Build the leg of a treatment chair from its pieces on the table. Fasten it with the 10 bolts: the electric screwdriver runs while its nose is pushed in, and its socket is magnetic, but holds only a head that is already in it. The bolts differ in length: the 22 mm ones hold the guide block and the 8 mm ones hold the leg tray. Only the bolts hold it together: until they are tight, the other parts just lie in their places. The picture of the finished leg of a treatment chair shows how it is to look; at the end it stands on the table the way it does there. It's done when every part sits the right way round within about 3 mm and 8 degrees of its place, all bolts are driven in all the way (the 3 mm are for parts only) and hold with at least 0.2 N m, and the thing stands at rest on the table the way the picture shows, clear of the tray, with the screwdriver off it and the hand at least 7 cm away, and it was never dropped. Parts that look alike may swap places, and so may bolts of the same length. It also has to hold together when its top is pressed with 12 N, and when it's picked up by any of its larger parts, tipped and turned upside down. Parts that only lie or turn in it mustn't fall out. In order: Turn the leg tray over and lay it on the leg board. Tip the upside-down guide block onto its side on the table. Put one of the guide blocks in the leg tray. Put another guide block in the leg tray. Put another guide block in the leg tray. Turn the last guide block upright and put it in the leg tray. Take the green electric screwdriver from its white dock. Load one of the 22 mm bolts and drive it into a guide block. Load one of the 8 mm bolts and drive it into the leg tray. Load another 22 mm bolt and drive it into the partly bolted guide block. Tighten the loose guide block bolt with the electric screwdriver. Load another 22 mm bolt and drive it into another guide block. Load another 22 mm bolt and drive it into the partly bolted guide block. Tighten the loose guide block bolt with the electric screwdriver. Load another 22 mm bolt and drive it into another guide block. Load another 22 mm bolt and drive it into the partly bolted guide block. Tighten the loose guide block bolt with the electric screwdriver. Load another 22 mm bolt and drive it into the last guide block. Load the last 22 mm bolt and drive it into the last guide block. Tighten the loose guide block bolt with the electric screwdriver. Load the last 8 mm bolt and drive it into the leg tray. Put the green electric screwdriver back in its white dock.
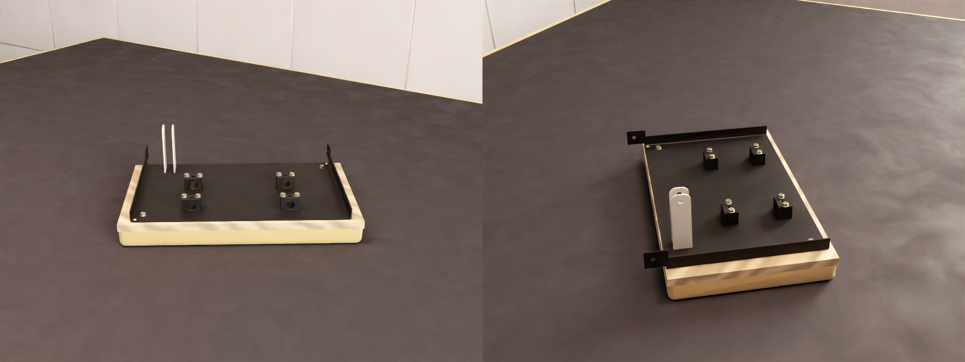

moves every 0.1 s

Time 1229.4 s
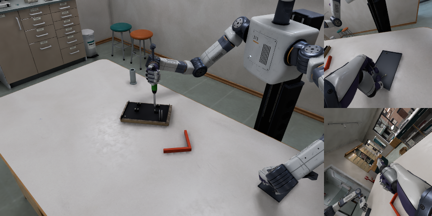C536 R498645511567494426426495433000t554600578i522534562m505529563r489530568l472541575e552678598 L608709400524597499495500400001t518465606i519442608m506457574r490459566l479461559e655626408

L506517500500498500500
L505516501
L503512501499499500500
L501508500
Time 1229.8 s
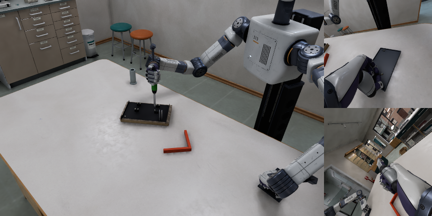C536 R498645511567494426426495433000t554600578i522534562m505529563r489530568l472541575e552678598 L610715401524597499498500400001t518465606i519442608m506457574r490459566l479461559e655628408

L500506500
L500504500
L500503500
L501501500
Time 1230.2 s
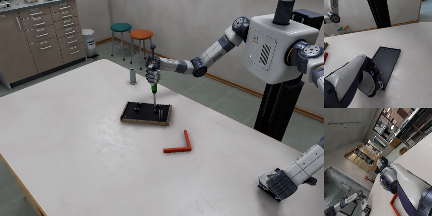C536 R498645511567494426426495433000t554600578i522534562m505529563r489530568l472541575e552678598 L610717401524597499498499400001t518465606i519442608m506457574r490459566l479461559e655629408

hold
hold
hold
L500500500
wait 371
L500501500
L500502500
Lt500497500i500502500
L500502500t499495500i500505500
hold
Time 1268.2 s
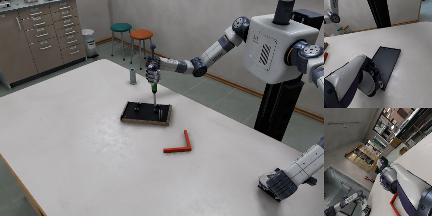C536 R498645511567494426426495433000t554600578i522534562m505529563r489530568l472541575e552678598 L610717401524597499498499400000t518462606i519443607m506457574r490459566l479461559e654629408

Lt500497501i501504501
Lt500498501i500504501
Lt500502500i500499500
Lt500500499i500501499m500500499
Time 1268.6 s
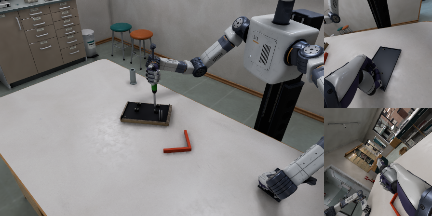C536 R498645511567494426426495433000t554600578i522534562m505529563r489530568l472541575e552678598 L610716401524597499498500400000t517460606i519447608m506457574r490459566l479461559e654629408

Lt501498498i501502498m500500497r500500498l500499498
Lr500500497l501500497
Lt501497499i501503499m500500497
Lt500496498i500504498m500500497r500500497l501500497
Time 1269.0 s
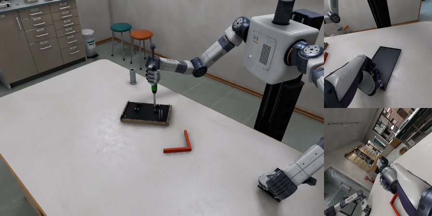C536 R498646511567494426426495433000t554600578i522534562m505529563r489530568l472541575e552678598 L610717401524597499498499400000t518460605i520447607m506457571r490460563l479461557e654630408

Lm500500497r500500497
Lm500500497l500500498
L501498500m500500497r500500497l500500498
L501494500m500500497l500500498
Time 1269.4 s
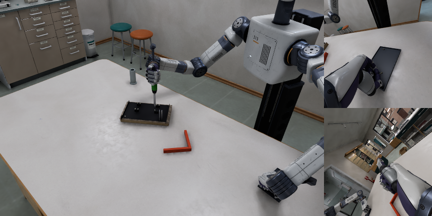C536 R498645511567494426426495433000t554600578i522534562m505529563r489530568l472541575e552678598 L610717401524597499498499400000t517460605i519447607m506456568r490460560l479461555e655629408

L500488500t501497499m500500497r500499497l500499498
L500484500m500500497
L500487500m500499498l500499499
Li501503498m500499498r499499499l500499499
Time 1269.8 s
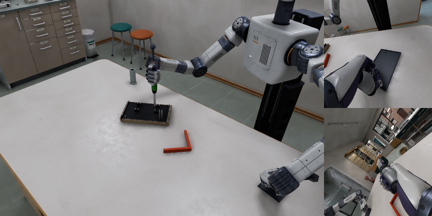C536 R498645511567494426426495433000t554600578i522534562m505529563r489530568l472541575e552678598 L610712401524597499498499400000t518460606i519447607m506456564r491459557l479460552e657627408

L500499500501500500500m500499499r499499499
Ll500499499
Lr500499499
hold
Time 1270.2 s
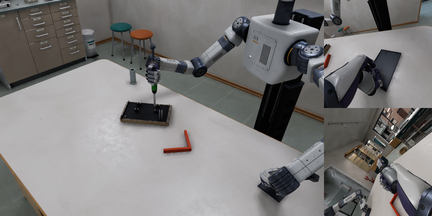C536 R498645511567494426426495433000t554600578i522534562m505529563r489530568l472541575e552678598 L610711401524597500498500400000t518460606i520447607m506455563r490458556l478459551e657627408

Lt500497498r500499499
hold
hold
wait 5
R500498500 L500499501
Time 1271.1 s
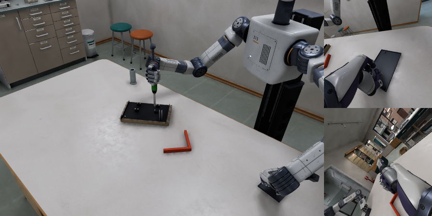C536 R498645511567494426426495433000t554600578i522534562m505529563r489530568l472541575e552678598 L610711401524597500498500400000t518460606i520447607m506455563r490457556l478459551e657628408

R500494498500501500500 L499497502499502501500
R501489495500501499500 L498495503498505501500
R502483490500502496500 L495493505497509501500
R503479484500503493500 L493492508496512501500
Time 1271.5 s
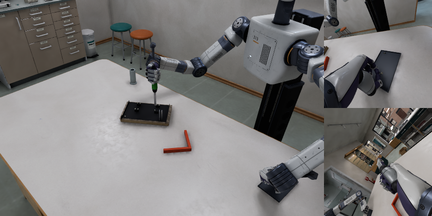C536 R498642509566492425425497434000t554600578i522534562m505529563r489530568l472541575e552677598 L609710402523597496492498400000t518460606i520447607m506455563r490457556l478459551e657627408

R504478477500505489500 L490490511495515501500
R504480472500507486500 L489489513495517501500
R505485469500508484500 L488488514494519501500
R505491467499508483500 L489488514494519501500
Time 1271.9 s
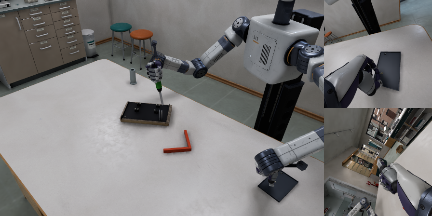C536 R499635501559483421421508439000t554600578i522534562m505529563r489530568l472541575e552678594 L606706405520597486473492404000t518460606i520447607m506455563r490457556l478459551e656625408

R505498466499508482500 L489488514494519502500
R504503465499508482500 L489488514494519502500e492493499
R505507466499508482500e504503494 L489488514494519501500
R506509465498508481500e501500497 L488488514494519501500
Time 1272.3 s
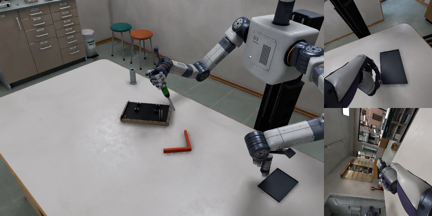C536 R500634485543467416420529448000t554600578i522534562m505529563r489530568l472541575e555680589 L601701411512595472447482417000t518460606i520447607m506455563r490457556l478459551e653623408

R506513466499509481500e498496500 L489490514494519501500
R506518466499508482500e497497497 L490492514494519502500
R506522467499508483500e498497494 L490494514494518502500
R506526468499507483500e505502486 L490496513494518502500
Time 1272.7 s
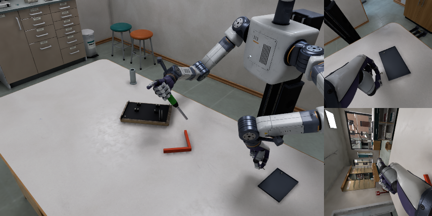C536 R501639474527457414423544454000t554600578i522535562m505529563r489530568l472541575e554679588 L596698415502593464430475432000t518460606i520447607m506455563r490457556l478459551e649621408

R508527472500506485500 L490497513494518502500
R509527476500505487500 L491498512494517502500
R510524481500504490500 L492498512494517503500
R510521485500503493500 L492499511494516503500
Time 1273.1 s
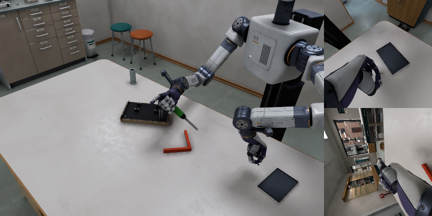C536 R504650462511452413430559459000t554600578i522535562m505529563r489530568l472541575e562683579 L592697420489589456417468455000t518460606i520447607m506455563r490457556l478459551e645621408

R510516489500502495500 L491499512494516503500
R508512493500502496500 L491499511495516502500
R506508496 L491499511495516502500
R505505497 L492499511495516502500
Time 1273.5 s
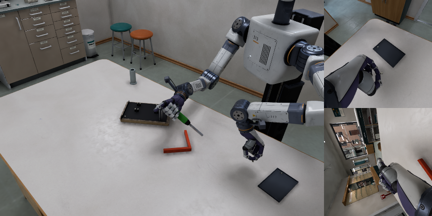C536 R507656459506451413432562461000t554600578i522535562m505529563r489530568l472541575e568686575 L588696424477586454411463475000t518460606i520447607m506455563r490457556l478459551e642621409

R503502498 L492500510495515503500
R502501499501500499500 L492500510495515503500
L492500510495515502500
L492499510495515502500
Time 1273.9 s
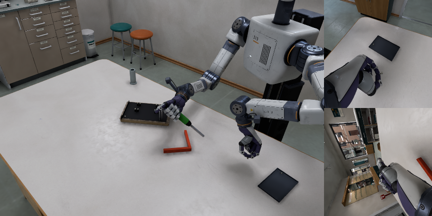C536 R508657459506452413432562461000t554600578i522535562m505529563r489530568l472541575e569687574 L584696428463581454409458499000t518460606i520447607m506455563r490457556l478459551e639622409

L493499509495515502500
L493499509495515502500
L492499509496515502500
L492499508496514502500
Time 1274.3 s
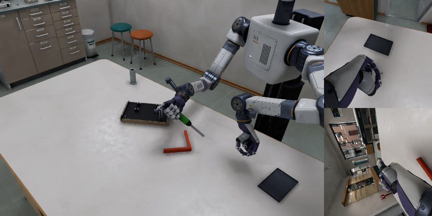C536 R508657459506452413432562461000t554600578i522535562m505529563r489530568l472541575e569687574 L580696432452577458412457520000t518460606i520447607m506455563r490457556l478459551e636622410

L492499508496514502500
L493500509496514502500
L492499509496515503500
L493499509496515503500
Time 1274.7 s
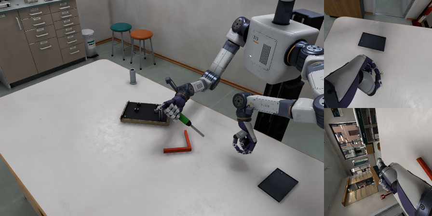C536 R508657459506452413432562461000t554600578i522535562m505529563r489530568l472541575e569687574 L577695435443573464419456538000t518460606i520447607m506455563r490457556l478459551e635622410

L493499508496514502500
L493499508496514502500
L492499508496514502500
L492499508496514502500
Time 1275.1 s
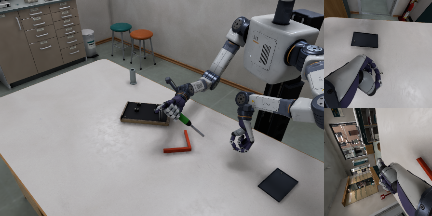C536 R508657459506452413432562461000t554600578i522535562m505529563r489530568l472541575e569687574 L574695439435570471428456554000t518460606i520447607m506455563r490457556l478459551e634622410

L492500508496514502500
L492501508496514502500
L492501508496514502500
L493501508496514501500
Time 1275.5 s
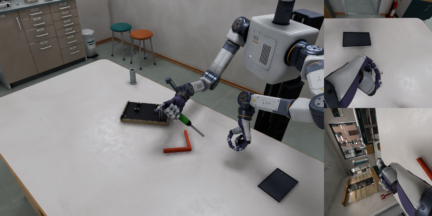C536 R508657459506452413432562461000t554600578i522535562m505529563r489530568l472541575e569687574 L571695442429567480441457568000t518460606i520447607m506455563r490457556l478459551e633622411

L493502508496514501500
L493504508496513502500
L493505507497513502500
L493505507497513502500
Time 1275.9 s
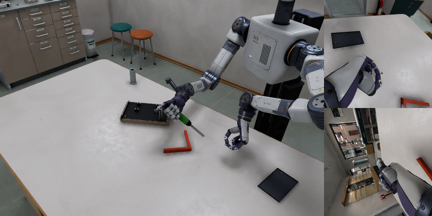C536 R508657459506452413432562461000t554600578i522535562m505529563r489530568l472541575e569687574 L567696445425565490455460580000t518460606i520447607m506455563r490457556l478459551e632623411

L492505507497514501500
L492506507496514501500
L492506507496513501500e497498501
Re496499503 L493506507497513502500
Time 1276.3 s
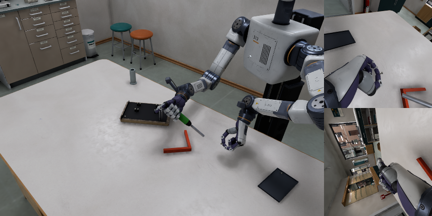C536 R508657459506452413432562461000t554600578i522535562m505529563r489530568l472541575e569686575 L564698448423564501472464589000t518460606i520447607m506455563r490457556l478459551e632623411

L492506508497514502500e498499500
Re498504500 L493507508497514501500
L491505507496514501500
L492506507496514501500
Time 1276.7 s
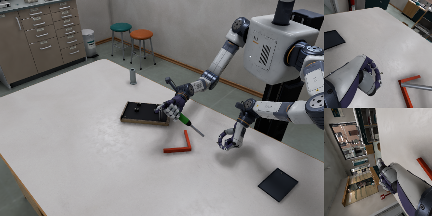C536 R508657459505452413432562461000t554600578i522535562m505529563r489530568l472541575e568686575 L561700452423562513489467594000t518460606i520447607m506455563r490457556l478459551e631622411

L492508508496514501500
L491507509497515501500
L488505509496515501500
L487503508496514501500
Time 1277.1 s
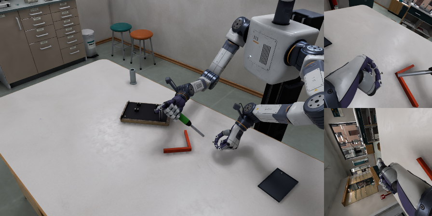C536 R508657459506452413432562461000t554600578i522535562m505529563r489530568l472541575e568686575 L557703456426562526511473596000t518460606i520447607m506455563r490457556l478459551e629622412

L487500508497512501500
L488498507498509501500
L490496505
L493496503499502500500
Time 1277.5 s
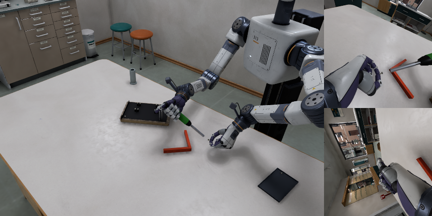C536 R508657459506452413432562461000t554600578i522535562m505529563r489530568l472541575e568686575 L553703459429562533523476594000t518460606i520447607m506455563r490457556l478459551e627621412

L496497502
hold
hold
hold
hold
L500500500
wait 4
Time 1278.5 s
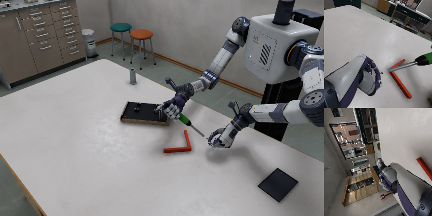C536 R508657459506452413432562461000t554600578i522535562m505529563r489530568l472541575e568686575 L551702459429563533523477594000t518460606i520447607m506455563r490457556l478459551e626621413

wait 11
L498498500
L493495501501501501500
L491494502501502501500
L492495502
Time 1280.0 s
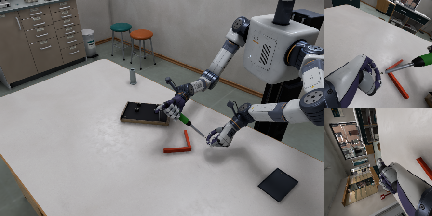C536 R508657459506452413432562461000t554600578i522535562m505529563r489530568l472541575e568686575 L549701460429562534525476594000t518460606i520447607m506455563r490457556l478459551e626620413

L495495501
L496496501
L498497501
hold
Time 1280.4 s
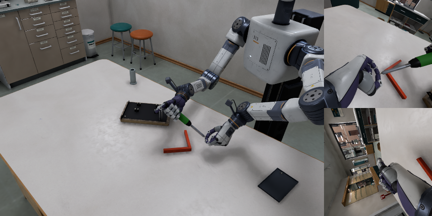C536 R508657459506452413432562461000t554600578i522535562m505529563r489530568l472541575e568686575 L547700460430562535525476594000t518460606i520447607m506455563r490457556l478459551e625619413

L500499501500501501500
L501499501499502501500
L501500501497504502500
L500500499495507503500
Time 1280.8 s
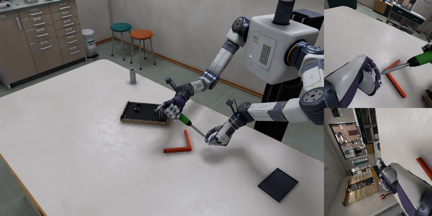C536 R508657459505452413432563461000t554600578i522535562m505529563r489530568l472541575e568686575 L547699460430561536528478593000t518460606i520447607m506455563r490457556l478459551e625619413

L499500498494508504500
L499500497494508504500
L499500499496506503500
L499500499i500504498
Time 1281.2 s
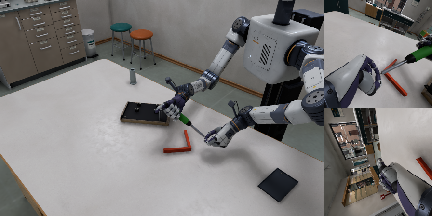C536 R508657459506452413432562461000t554600578i522535562m505529563r489530568l472541575e568686575 L547699460431561538539487591000t518460606i520447607m506455563r490457556l478459551e627619412

hold
L501500499
L502501499
L503502499
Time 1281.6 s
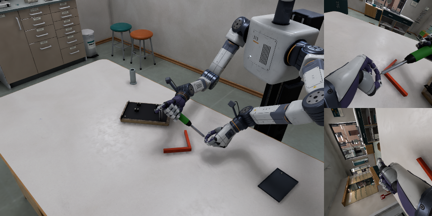C536 R508657459505452413432562461000t554600578i522535562m505529563r489530568l472541575e568686575 L547700460430561539539487591000t518460606i519447607m506455563r490457556l478459551e628619412

L504503499t500496498
L505504499
hold
hold
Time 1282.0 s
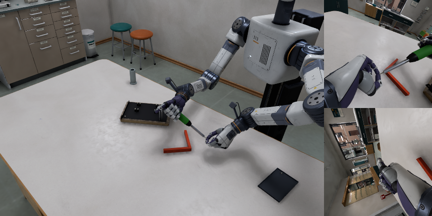C536 R508657459505452413432562461000t554600578i522535562m505529563r489530568l472541575e568686575 L548701459430561539539487591000t518460606i519447607m506455563r490457556l478459551e629620412

hold
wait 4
L501501500t500497499i501503499
Lt500499499i500501499
Lt500501500i500499500
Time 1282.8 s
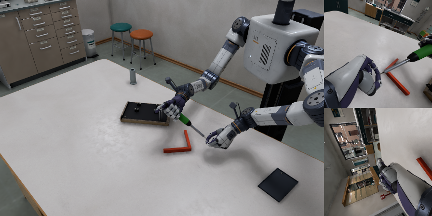C536 R508657459505452413432562461000t554600578i522535562m505529563r489530568l472541575e568686575 L549701459430561539539487591000t518460606i519447607m506455563r490457556l478459551e629620412

L500500500t500503500i499497500
Lt500506501i499494500
Lt500506500i499492500m500500502r500501502l501502502
Lm500502507r500502506l500502505
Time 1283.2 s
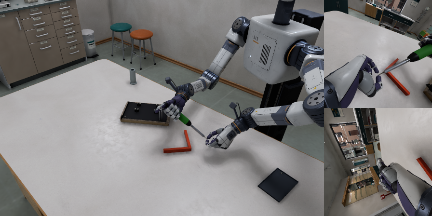C536 R508657459506452413432562461000t554600578i522535562m505529563r489530568l472541575e568686575 L549701459430561539539487591003t518466606i518441607m506455564r490458557l479460552e629620412

Lt500502500m500501509r500501505l500501504
Lm500501507r500501503l500501503
Lm500499505r500500502l500500502
L501500500m500500502r500500502
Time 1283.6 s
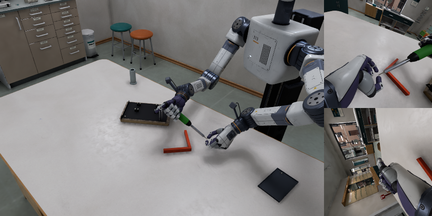C536 R508657459506452413432562461000t554600578i522535562m505529563r489530568l472541575e568686575 L549701459430561539539487591005t518467606i518438607m506457573r490459562l478461556e629620412

Lm500500502r500500502l500500502
Lr500500502
Lr500500502l501500502
Lr500500502
Ll501500502
Lr500501501l500500501
Lr500501501
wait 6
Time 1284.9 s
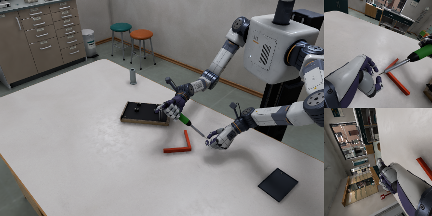C536 R508657459506452413432562461000t554600578i522535562m505529563r489530568l472541575e568686575 L549701459430561539539487591005t518467606i518438607m507457574r490460566l479461560e629620412

hold
hold
hold
hold
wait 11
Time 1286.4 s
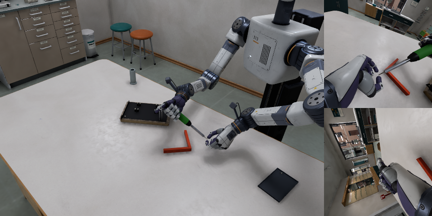C536 R508657459506452413432562461000t554600578i522535562m505529563r489530568l472541575e568686575 L549701459430561539539487591005t518467606i518438607m507457574r490460566l479461560e629620412

hold
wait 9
R498498500 L502499499
R496496501 L504498498
R492492505500500500500 L508496496
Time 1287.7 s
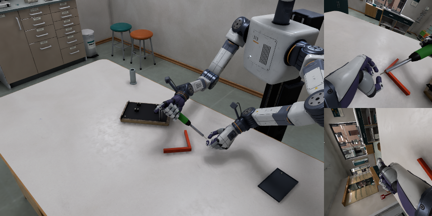C536 R507656459506452413432562461000t554600578i522535562m505529563r489530568l472541575e567686575 L549701459430561539539487591005t518467606i518438607m507457574r490460566l479461560e630620411

R488488510500499501500 L511494494501499500500
R486485520501499504500 L512493493505495500500
R487485533502498508500 L510494493511489499500
R489487545503497512500 L507497493517483498500t500498500i500501500
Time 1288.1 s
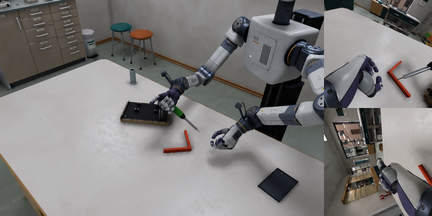C536 R502651468510453412428558461000t554600578i522535562m505529563r489530568l472541575e561684582 L554698456427558538530478593005t518467606i518438607m507457574r490460566l479461560e636619410

R490487552503496514500 L505499493521480498500t501493497i501506497m500500498r500499498l500500498
R490488554503496515500 L503500493522478498500t501487494i502512494m500500497r500500497
R490487555503496516500 L504499492523477498500t502485492i503514492m500500497r500500497l501500497
R491486555503496516500 L505499492523477498500t501490495i502509496m500500497r500500497
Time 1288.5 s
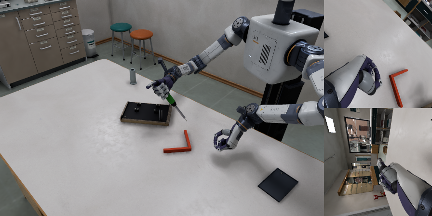C536 R499647486522460411421546460000t554600578i522535562m505529563r489530568l472541575e552677606 L555698453420550532505453588000t518458603i520447603m507457571r490460563l479461557e639620409

R492487554503496515500 L506500493522477498500t501494498i501505499m500500497r500500497l501499498
R492487554503496515500 L508501492522476498500t499507503i498495504m500500504r500500502l500500502
R491487554503496516500 L510501491521475498500t499507503r500500502
R491487554503496516500 L511501490521475498500l500500503
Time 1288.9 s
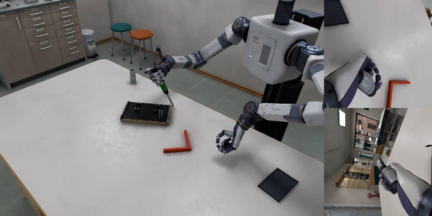C536 R496642510535471411414528457000t554600578i522535562m505529563r489530568l472541575e554675619 L558698449412545516475428564000t518463606i518443607m507457574r490460564l479461558e642621408

R491487554503496516500 L511501490521475497500r500500502l500500502
R491487554503496515500 L511501490521476497500r500500502
R491488554503496515500 L512501490520475497500
R491489554503496515500 L513501490520475497500
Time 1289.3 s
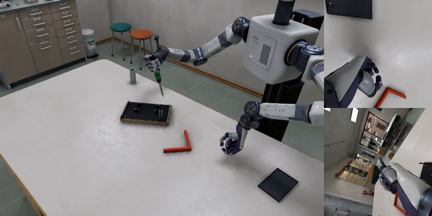C536 R493638531544482412412512454000t554600578i522535562m505529563r489530568l472541575e557674628 L562698444411546499456416530001t518465606i518442608m507457574r490460566l479461560e648621408

R491488555503496516500 L515501491519474497500
R493489548503496514500 L516501491519474497500
R494491537502497511500 L517501492518474497500
R496494524502498507500 L517502491518474497500
